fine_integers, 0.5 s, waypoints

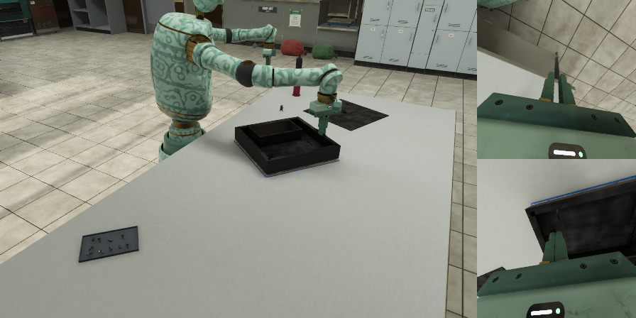R 545 -603 870, 0 0 -100, -97 -26 0, 0. L 526 324 872, 0 0 -100, 42 91 0, 10. Base. Camera 85 -1697 1407, 11 86 -50, 99 -13 0
54535,-60343,86988,24884,-19156,65,0,52630,32416,87190,6788,30666,5,1000,0,0,0

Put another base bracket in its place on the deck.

54056,-60546,82796,24972,-19223,100,0,52638,32420,87182,6788,30667,5,1000,1,2,0
